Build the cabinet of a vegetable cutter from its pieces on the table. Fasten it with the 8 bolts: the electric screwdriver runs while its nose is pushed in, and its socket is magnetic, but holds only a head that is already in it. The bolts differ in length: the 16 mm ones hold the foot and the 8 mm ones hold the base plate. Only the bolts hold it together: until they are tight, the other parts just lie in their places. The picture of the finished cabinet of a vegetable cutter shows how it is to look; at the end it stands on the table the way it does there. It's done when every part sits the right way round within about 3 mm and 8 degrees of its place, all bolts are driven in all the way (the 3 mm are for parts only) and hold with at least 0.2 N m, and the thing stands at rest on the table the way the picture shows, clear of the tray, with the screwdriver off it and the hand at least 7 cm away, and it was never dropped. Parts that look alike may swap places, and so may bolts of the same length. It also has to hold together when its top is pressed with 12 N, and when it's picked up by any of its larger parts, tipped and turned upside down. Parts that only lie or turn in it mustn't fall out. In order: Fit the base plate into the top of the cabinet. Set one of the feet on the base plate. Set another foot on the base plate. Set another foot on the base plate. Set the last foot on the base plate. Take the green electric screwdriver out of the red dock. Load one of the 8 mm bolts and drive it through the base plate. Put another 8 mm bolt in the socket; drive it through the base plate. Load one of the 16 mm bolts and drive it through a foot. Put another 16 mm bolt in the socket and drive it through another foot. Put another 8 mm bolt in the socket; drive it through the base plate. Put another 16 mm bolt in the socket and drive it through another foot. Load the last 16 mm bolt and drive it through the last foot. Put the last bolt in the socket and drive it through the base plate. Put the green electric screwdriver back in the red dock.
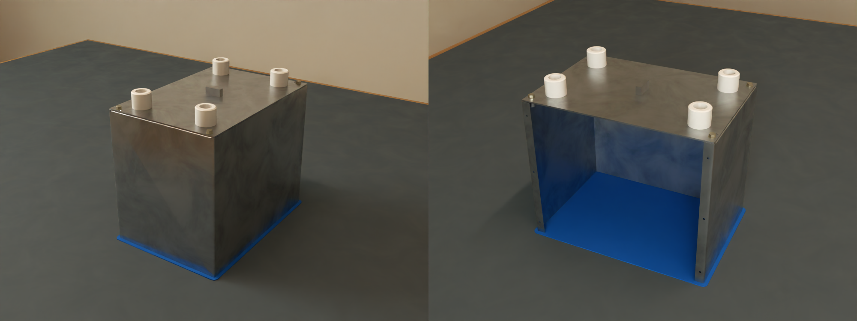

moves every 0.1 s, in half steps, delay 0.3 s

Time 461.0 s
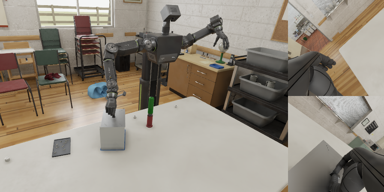C526 R466657491502597474507474404000t514531591i516546592m506538552r492536547l482535543e449580586 L651566611500600500447500585080t513510603i518411604m503410605r489410602l476412586e668540700

hold
hold
hold
hold
hold
hold
hold
hold
Rt502515490
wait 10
R500498503500500500500
R500498503503500500500
R497498503507502501500
R499498501513500501500
R500498503513500501500
hold
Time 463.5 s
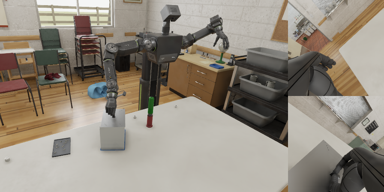C526 R466657491502597475507475403000t514531591i516546591m506538552r492536547l482535543e450580586 L651566611500600500447500585080t513510603i518411604m503410605r489410602l476412586e668540700

R500498503497500500500
R499496504490500499500
R499496504487500499500
R499496504487498499500
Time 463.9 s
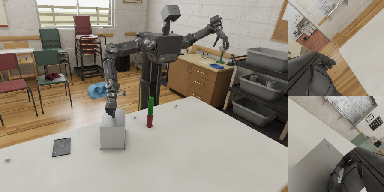C526 R466657491501598481507481402000t515531591i516546591m506538552r492536547l482535543e450581586 L651566611500600500447500585080t513510603i518411604m503410605r489410602l476412586e668540700

hold
hold
R500496503
hold
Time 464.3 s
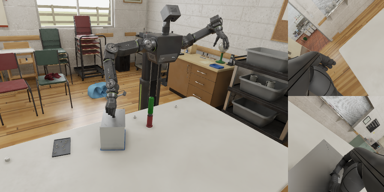C526 R466657491501597476507476403000t515531591i516546591m506538552r492536547l482535543e450580586 L651566611500600500447500585080t513510603i518411604m503410605r489410602l476412586e668540700

hold
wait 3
R500496503497500500500
hold
hold
